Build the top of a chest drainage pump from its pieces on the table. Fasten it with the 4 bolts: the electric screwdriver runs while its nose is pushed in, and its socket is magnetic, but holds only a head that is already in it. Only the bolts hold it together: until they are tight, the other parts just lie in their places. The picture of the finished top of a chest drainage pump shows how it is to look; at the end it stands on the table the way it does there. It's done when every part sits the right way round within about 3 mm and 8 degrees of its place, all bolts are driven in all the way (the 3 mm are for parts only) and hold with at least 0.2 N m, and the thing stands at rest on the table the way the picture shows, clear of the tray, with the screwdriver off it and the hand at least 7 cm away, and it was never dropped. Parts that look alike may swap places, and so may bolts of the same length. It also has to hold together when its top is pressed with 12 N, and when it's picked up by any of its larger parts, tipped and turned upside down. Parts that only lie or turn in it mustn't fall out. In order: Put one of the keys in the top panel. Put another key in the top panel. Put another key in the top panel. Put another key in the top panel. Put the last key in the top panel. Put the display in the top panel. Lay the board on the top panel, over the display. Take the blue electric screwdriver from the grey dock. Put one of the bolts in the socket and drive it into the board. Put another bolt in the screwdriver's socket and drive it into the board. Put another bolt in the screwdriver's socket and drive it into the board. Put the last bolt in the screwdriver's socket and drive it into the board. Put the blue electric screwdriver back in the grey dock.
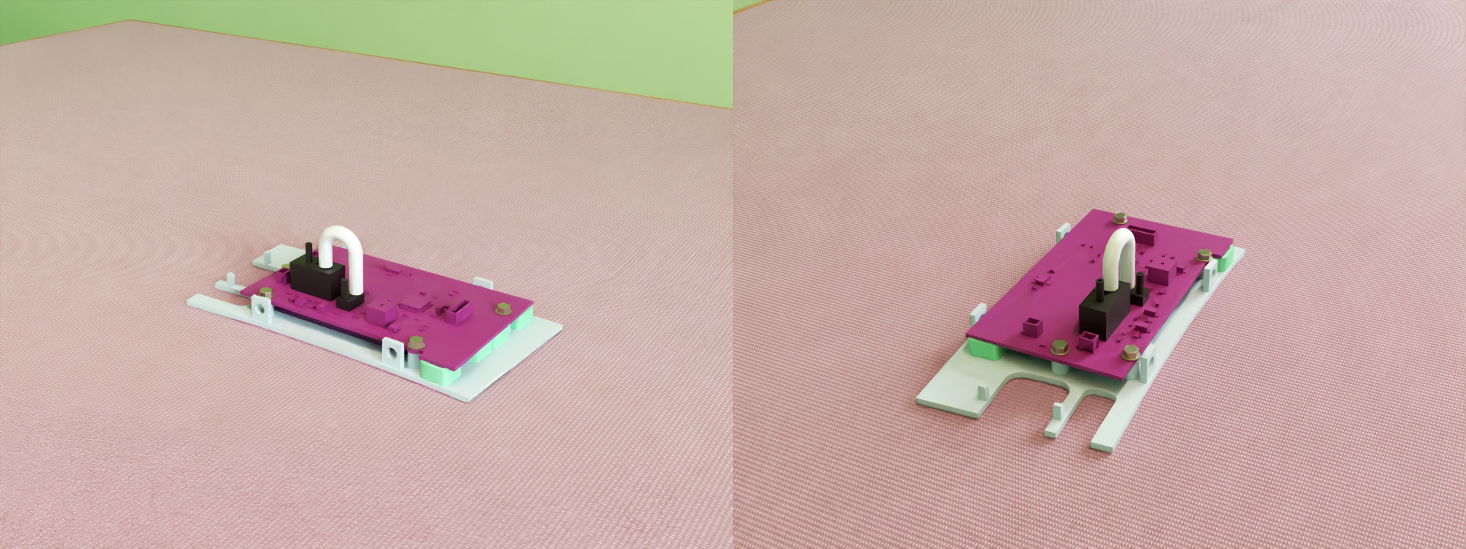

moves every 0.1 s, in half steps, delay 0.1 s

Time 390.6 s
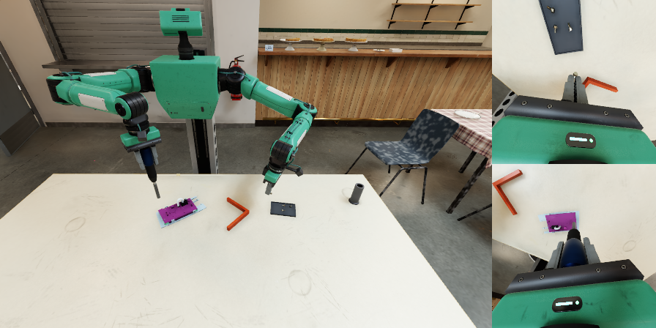C534 R416615415503600498423501436037e334562464 L525662435483599501455493411002e575605518

L407470496474520485500
L407468496474520485500
L407470494476522483500
L407472492476522483500
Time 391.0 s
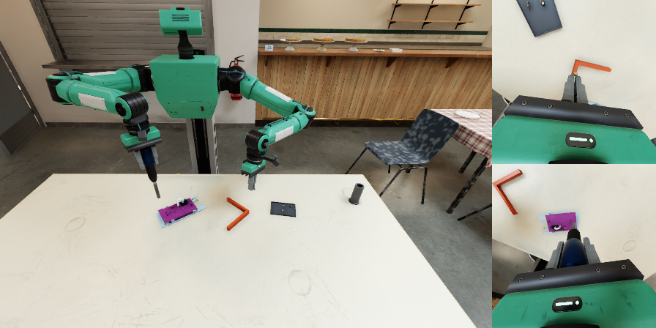C534 R416615415503600498423501436037e334561464 L506656433494599484441483421002e571606512

L405478493476520481500
L407484496476518481500
L409488496477520478500
L413494496477520476500
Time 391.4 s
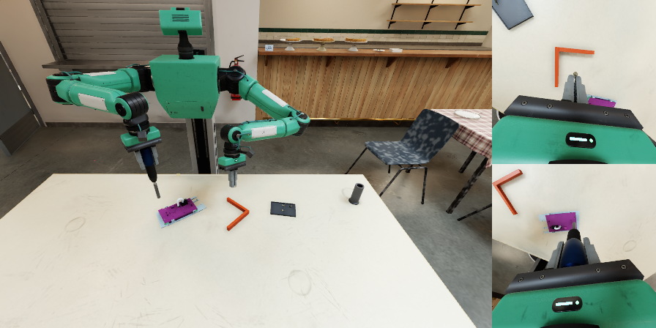C534 R416615415503600498423501436037e334561464 L487652432503594467428480434002e562611500

L411496496477518476500
L411496498479518476500
L409496500479518474500
L409500500479518474500
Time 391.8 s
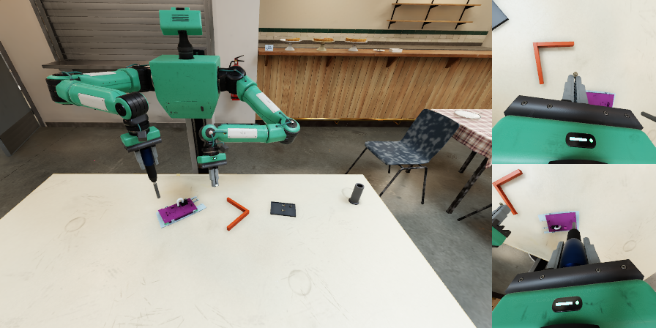C534 R416615415503600498423501436037e334561464 L468651430513587452416484448002e548615488

L409506500481516474500
L413510498481516474500
L413514496481516472500
L411518496483514470500
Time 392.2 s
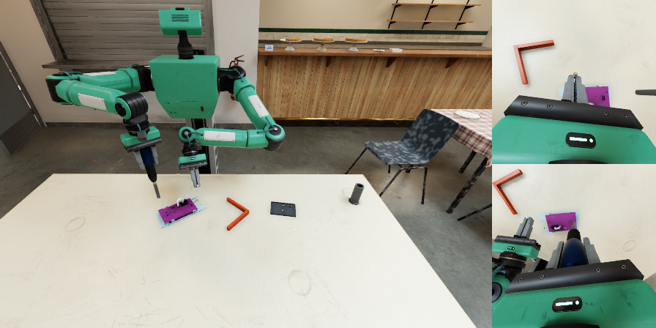C534 R416615415503600498423501436037e334561464 L450652430522576438409494460002e529617477

L407520496483514472500
L407522498483514472500
L411522500483512470500
L421518499485510472500
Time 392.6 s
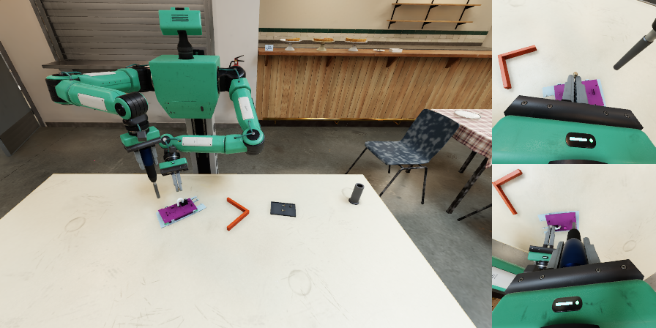C534 R416615415503600498423501436037e334561464 L431657429530561427405510470002e507618470

L433516491487510475500
L453510479490506483500
L476506466495504489500
L494502460497502494500
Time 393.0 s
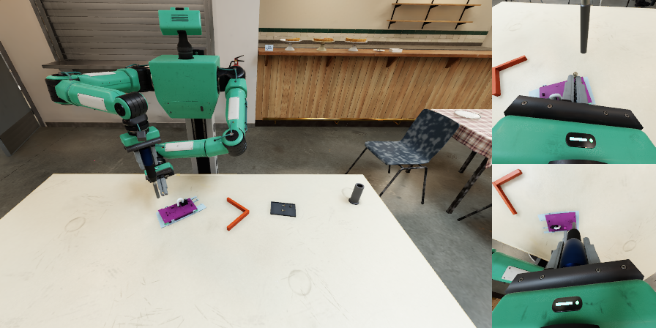C534 R416615415503600498423501436037e334561464 L417661426535548419407524473002e489618467

L505500459
L510498465
L509498473
L506498485
